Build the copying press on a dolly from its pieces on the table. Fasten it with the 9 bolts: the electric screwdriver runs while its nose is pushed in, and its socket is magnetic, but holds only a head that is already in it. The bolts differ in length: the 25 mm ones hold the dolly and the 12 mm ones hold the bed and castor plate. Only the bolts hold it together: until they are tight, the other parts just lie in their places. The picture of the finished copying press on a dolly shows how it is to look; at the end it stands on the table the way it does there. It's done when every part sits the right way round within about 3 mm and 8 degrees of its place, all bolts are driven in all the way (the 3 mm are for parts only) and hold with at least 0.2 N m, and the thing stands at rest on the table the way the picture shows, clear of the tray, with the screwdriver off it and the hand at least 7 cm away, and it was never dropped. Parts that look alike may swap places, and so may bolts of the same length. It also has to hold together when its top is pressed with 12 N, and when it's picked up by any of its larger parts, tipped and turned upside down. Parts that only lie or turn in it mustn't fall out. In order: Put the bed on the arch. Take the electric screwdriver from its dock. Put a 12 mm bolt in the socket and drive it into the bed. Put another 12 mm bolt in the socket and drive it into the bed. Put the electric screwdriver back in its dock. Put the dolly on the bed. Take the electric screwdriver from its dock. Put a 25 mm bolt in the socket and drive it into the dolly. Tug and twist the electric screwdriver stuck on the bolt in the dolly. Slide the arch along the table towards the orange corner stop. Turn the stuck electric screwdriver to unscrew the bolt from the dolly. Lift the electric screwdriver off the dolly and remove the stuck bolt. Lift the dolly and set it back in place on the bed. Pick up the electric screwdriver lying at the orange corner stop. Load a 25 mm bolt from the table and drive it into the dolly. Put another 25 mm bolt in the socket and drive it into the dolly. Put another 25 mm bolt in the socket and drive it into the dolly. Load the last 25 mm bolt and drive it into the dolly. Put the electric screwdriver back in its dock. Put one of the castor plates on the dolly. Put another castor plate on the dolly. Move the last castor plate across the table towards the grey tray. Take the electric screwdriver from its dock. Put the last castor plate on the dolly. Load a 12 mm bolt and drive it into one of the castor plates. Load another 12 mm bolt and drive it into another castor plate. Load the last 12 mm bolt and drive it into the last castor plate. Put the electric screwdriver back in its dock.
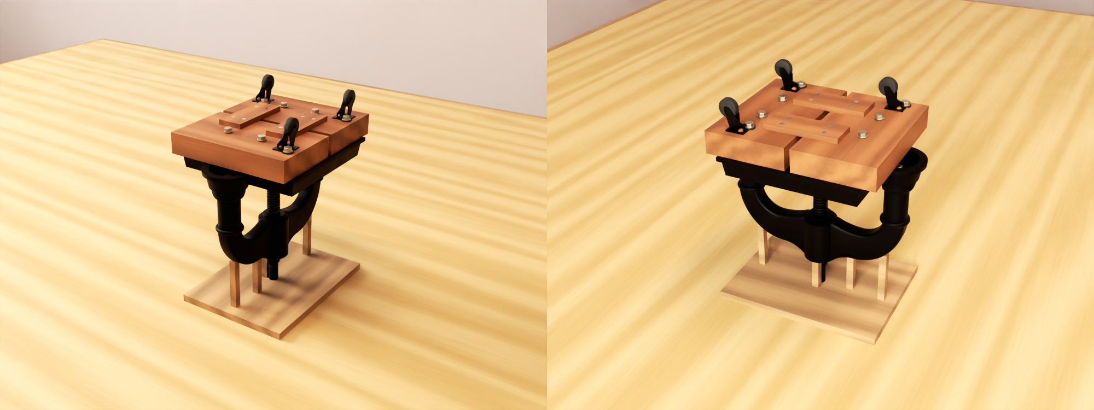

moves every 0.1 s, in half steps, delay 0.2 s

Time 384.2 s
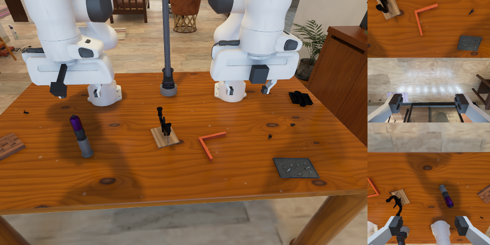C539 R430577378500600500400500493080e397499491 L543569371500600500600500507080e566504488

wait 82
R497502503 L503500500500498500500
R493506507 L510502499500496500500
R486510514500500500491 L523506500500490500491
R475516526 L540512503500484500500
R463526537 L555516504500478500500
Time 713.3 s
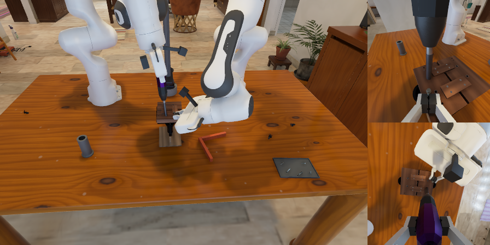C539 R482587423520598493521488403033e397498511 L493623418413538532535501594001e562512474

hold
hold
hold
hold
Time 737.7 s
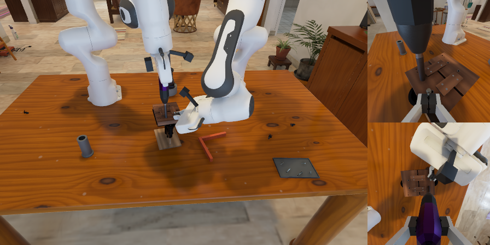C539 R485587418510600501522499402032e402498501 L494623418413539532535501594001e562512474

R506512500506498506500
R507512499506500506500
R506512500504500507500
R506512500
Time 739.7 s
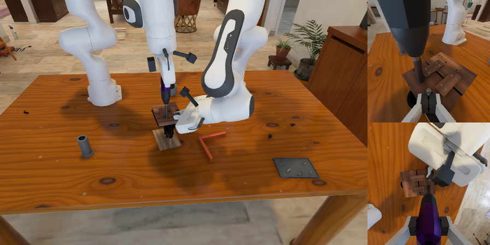C539 R487587417506600502522500402032e404499498 L494623418413539532535501594001e562512474

hold
hold
hold
hold
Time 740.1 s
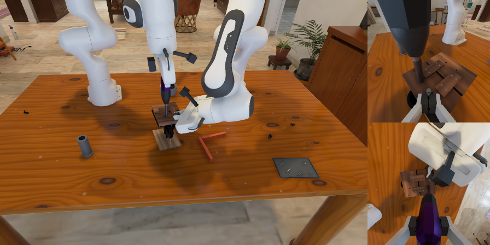C539 R487587417505600502522500402032e404499498 L494623418413539532535501594001e562512474

hold
hold
hold
hold
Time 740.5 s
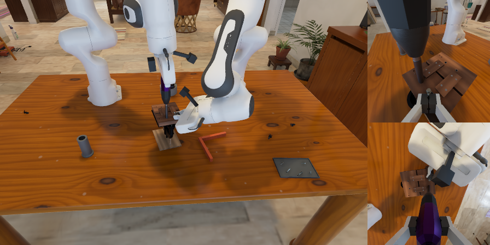C539 R487587417505600501522500402032e404499498 L494623418413538532535501594001e562512474

hold
hold
hold
hold
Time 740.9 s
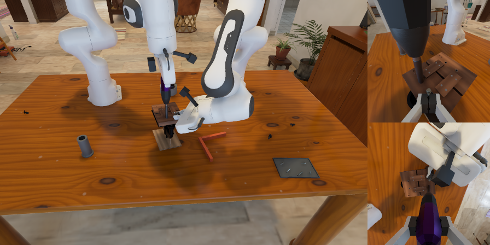C539 R487587417505600502522500402032e404499498 L494623418413539532535501594001e562512474

hold
hold
hold
hold
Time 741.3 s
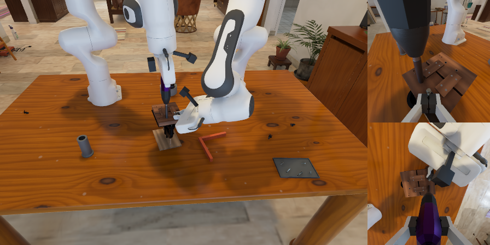C539 R487587417505600502522500402032e404499498 L494623418413539532535501594001e562512474

hold
hold
hold
hold
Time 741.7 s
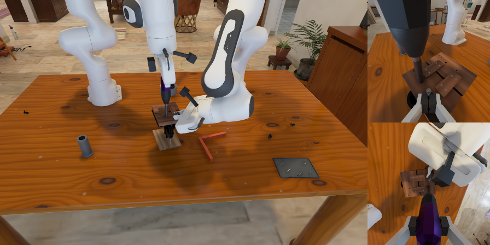C539 R487587417506600502522500402032e404499498 L494623418413539532535501594001e562512474

hold
hold
hold
hold
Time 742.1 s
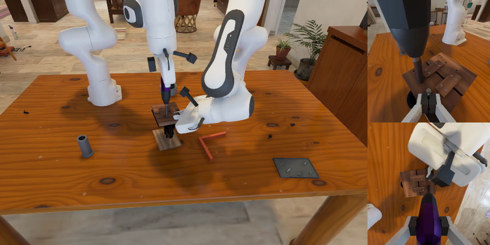C539 R487587417505600502522500403032e404499498 L494623418413538532535501594001e562512474

hold
hold
hold
hold
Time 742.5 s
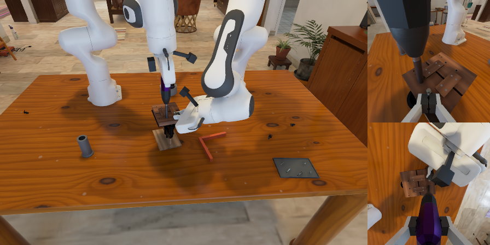C539 R487587417506600502522500403032e404499498 L494623418414539532535501594001e562512474

hold
hold
hold
hold
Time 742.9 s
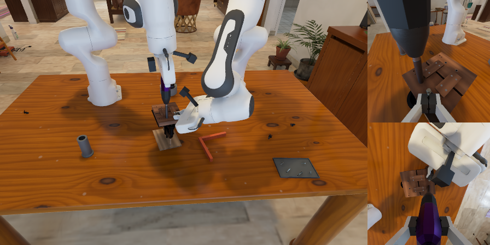C539 R487587417506600502522500402032e404499498 L494623418413539532535501594001e562512474

hold
hold
hold
hold
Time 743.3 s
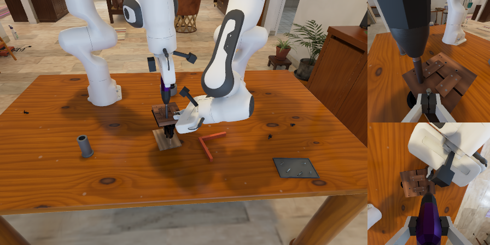C539 R487587417506600502522500402032e404499498 L494623418413539532535501594001e562512474

R500512503
R499512501506500500500
R497514503
R497512503
